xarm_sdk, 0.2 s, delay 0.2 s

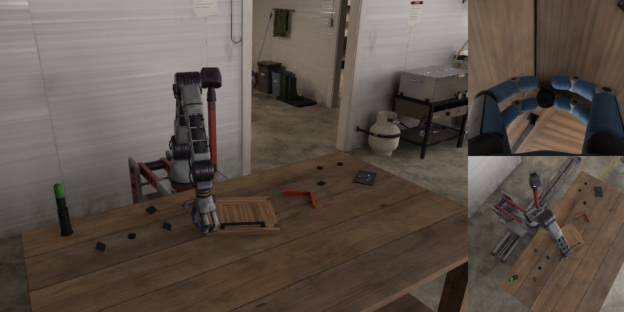R 814 -132 20, 1 -1 -100, -100 -8 -1, 17, tips 18 -18 129, 18 15 128, -18 19 130, -18 -20 130. Base. Camera 2031 -683 881, -81 45 -38, 49 87 0
arm.set_servo_cartesian([814.3, -132.3, 20.3, -179.6, -0.4, -85.3])
arm.set_gripper_position(115)
arm.move_thumb(18.4, -17.8, 129.3)
arm.move_index(18.4, 15.2, 128.3)
arm.move_middle(-18.4, 19.0, 129.8)
arm.move_ring(-18.4, -20.1, 129.6)
base.move(0.0, 0.0, 0.0)

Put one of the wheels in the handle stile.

arm.set_servo_cartesian([812.0, -130.7, 17.4, -180.2, -0.3, -85.8])
arm.move_thumb(18.4, -18.4, 129.3)
arm.move_index(18.4, 15.7, 128.3)
arm.move_middle(-18.4, 15.3, 128.6)
arm.move_ring(-18.4, -16.7, 128.0)
base.move(0.0, 0.2, 0.0)
